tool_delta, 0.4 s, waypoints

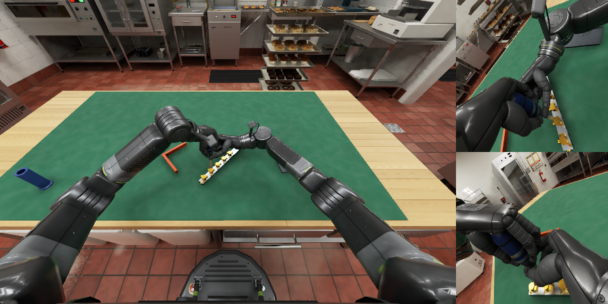R -75 466 384, -72 32 -62, -66 -1 75, 6, tips 14 31 124, 16 60 125, 6 44 65, -10 41 58, -21 41 52. L -71 442 384, 1 100 0, -50 0 -87, 24, tips 18 -25 124, 24 -64 125, 6 -65 125, -10 -43 56, -22 -42 50. Base. Head 0 46. Camera 588, 0 76 65, 100 0 0

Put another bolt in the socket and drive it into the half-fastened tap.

R497500499499501503494t505531486i506470485m500501498r500502498l500501499 L500501502500500500486t501466487i498514495m500516494r500500500l500500500 B500500500
